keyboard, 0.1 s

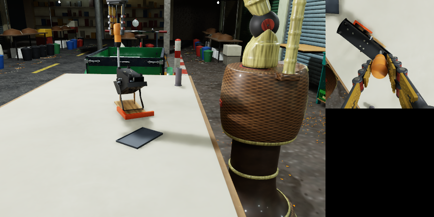R -209 50 1296, -1 99 -11, -89 4 45, 36. Base. Camera 400, 0 31 95, 100 -1 0

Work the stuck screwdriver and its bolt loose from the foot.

> x16
